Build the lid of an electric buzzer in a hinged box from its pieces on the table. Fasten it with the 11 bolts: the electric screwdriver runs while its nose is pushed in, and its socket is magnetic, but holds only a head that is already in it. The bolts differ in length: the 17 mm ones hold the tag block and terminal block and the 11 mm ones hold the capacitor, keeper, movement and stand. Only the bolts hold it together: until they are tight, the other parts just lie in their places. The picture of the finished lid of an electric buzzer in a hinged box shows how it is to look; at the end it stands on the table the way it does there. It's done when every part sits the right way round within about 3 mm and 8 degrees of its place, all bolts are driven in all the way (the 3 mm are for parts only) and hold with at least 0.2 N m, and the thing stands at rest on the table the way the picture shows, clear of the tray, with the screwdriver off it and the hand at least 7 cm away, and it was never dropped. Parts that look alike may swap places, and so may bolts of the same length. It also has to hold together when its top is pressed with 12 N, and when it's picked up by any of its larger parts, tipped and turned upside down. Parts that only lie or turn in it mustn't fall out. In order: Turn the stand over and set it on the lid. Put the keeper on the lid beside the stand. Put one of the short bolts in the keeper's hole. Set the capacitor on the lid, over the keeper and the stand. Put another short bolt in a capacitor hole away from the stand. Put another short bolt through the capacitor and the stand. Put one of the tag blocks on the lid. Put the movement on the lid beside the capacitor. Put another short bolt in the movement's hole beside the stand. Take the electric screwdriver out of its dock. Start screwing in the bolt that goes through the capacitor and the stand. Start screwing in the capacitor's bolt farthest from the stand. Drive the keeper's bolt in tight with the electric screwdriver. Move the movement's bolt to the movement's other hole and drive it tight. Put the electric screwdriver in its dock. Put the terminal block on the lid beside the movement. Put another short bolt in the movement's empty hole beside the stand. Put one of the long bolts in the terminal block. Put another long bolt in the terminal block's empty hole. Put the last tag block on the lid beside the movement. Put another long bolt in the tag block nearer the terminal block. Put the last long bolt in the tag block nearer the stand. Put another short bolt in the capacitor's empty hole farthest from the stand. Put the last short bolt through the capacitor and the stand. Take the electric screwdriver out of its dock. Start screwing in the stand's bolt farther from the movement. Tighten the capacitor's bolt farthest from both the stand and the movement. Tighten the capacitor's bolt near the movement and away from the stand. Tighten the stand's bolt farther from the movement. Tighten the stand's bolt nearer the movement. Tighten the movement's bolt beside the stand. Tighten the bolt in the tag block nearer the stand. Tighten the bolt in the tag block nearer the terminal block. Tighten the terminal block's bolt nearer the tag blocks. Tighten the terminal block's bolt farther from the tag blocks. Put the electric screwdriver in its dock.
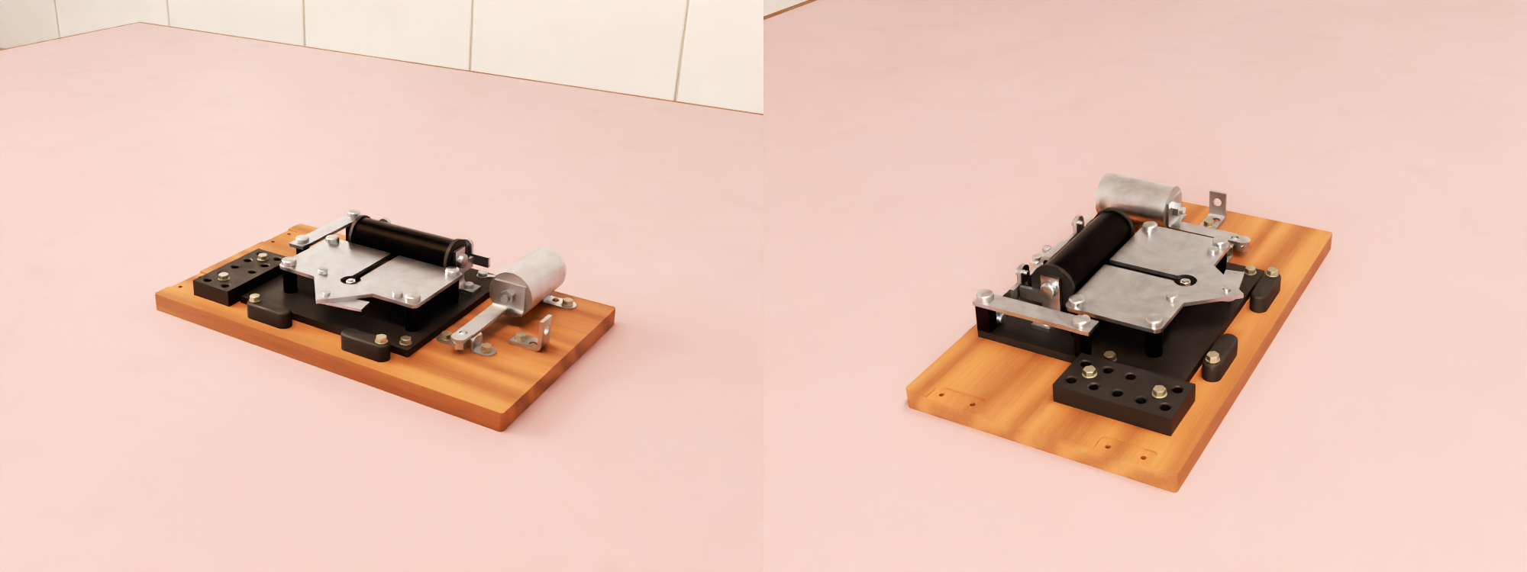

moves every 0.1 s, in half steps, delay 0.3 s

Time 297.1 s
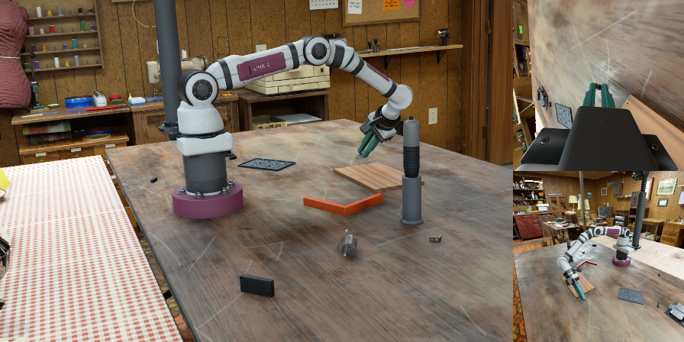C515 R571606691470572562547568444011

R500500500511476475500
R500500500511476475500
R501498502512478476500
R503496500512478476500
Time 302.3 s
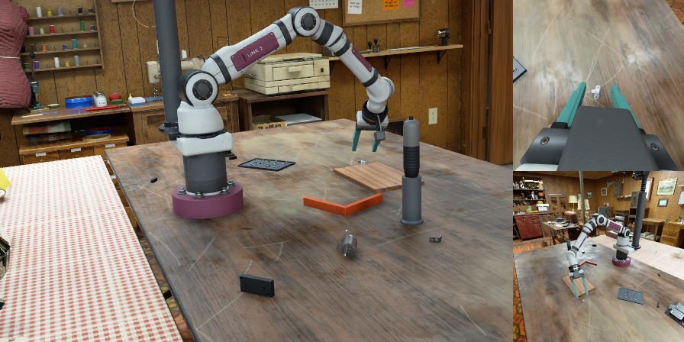C515 R572604689493576565600509500048

R498506501483528507500
R498504501483528507500
R497504502484526509500
R498504501484526509500
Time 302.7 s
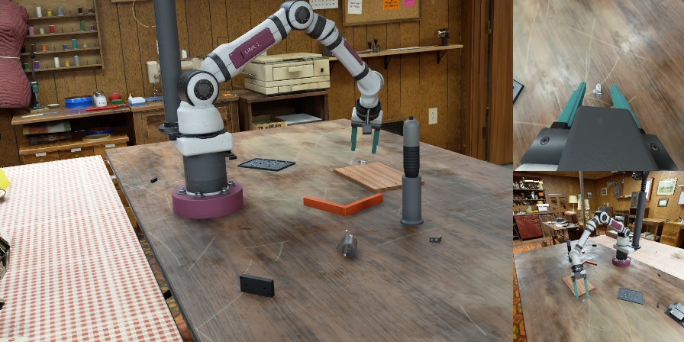C515 R572604690502584554595515474048

R500504503486526508500
R501504504486526508500
R501504504486524508500
R500504503485524506500
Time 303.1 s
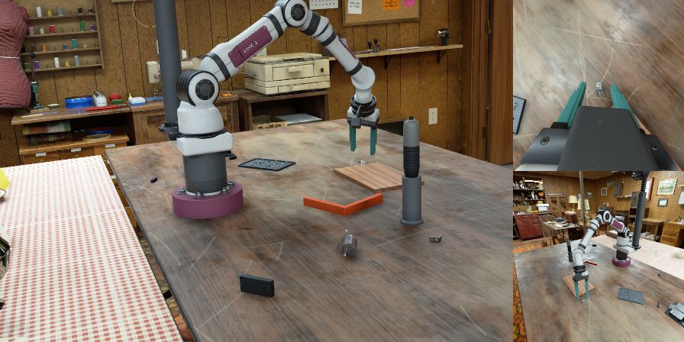C515 R572605690506589544588517456048

R498504501485526506500
R497504500484528509500
R497504502484530509500
R500504503483530510500
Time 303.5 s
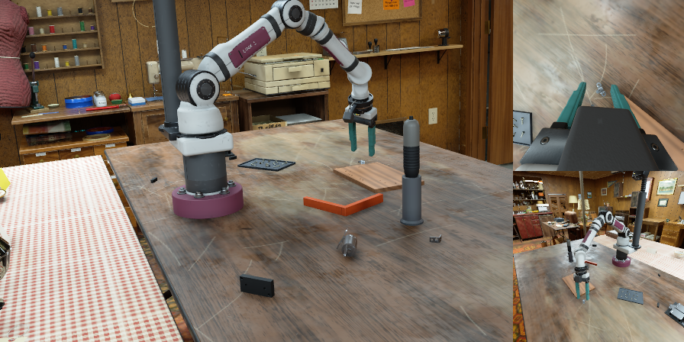C515 R572606692508594532576515436048

R501504502482530509500
R500506503482530509500
R498506504483530507500
R498506501485528506500
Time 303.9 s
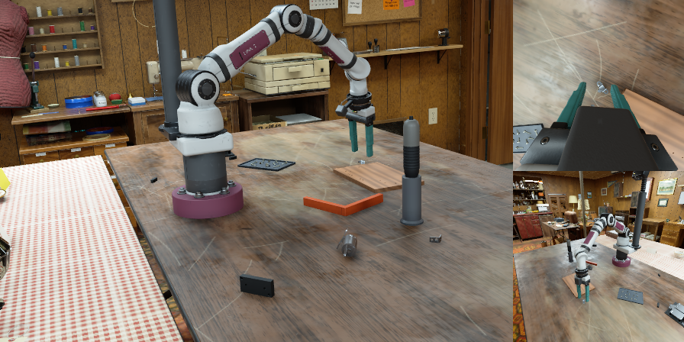C515 R571607692507598520561512422048

R500504500488522507500
R500504503490518507500
R500504503492514503500
R498504501496508501500
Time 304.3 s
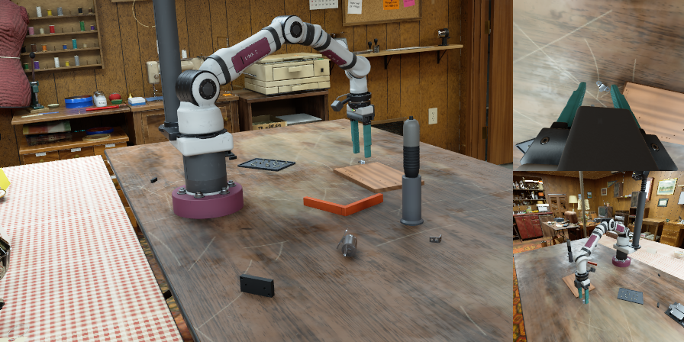C515 R571608693503600504540503408048

R500502500498504501500
hold
hold
hold
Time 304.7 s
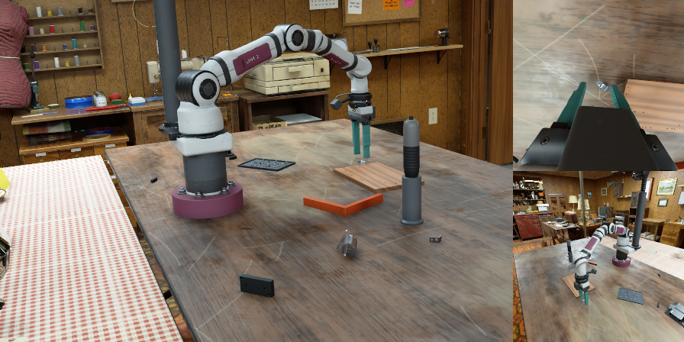C515 R571609693501600500532499405048

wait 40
R500502500500502500485
R499502498500508500500
R498504494500516500500
R498504491500524500500
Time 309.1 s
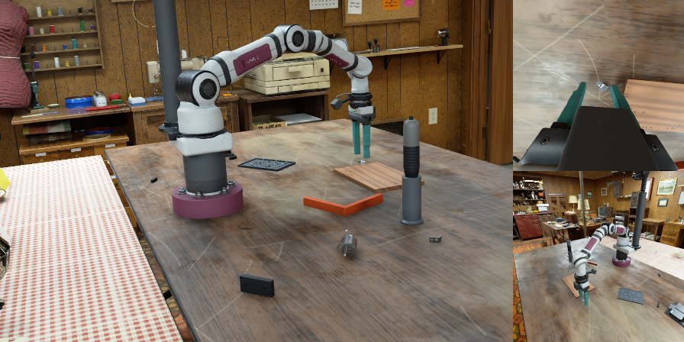C515 R571609693501600499531499405048

R498504491500528500500
R497504492500530500500
R497504492500530500500
R498504491500530500500
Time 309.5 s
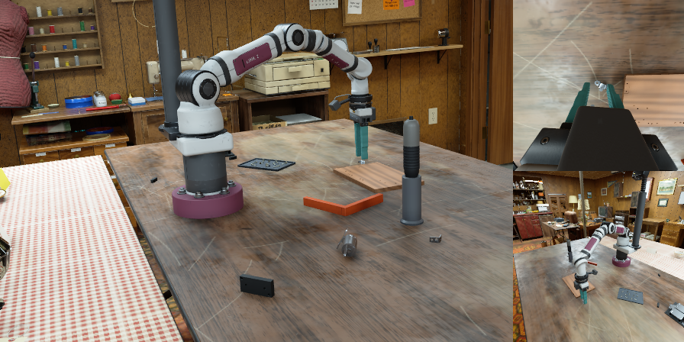C515 R571610692501600499518499402033

R501506492500524500500
R499510496500512500500
R499512498500504500500
R501508502
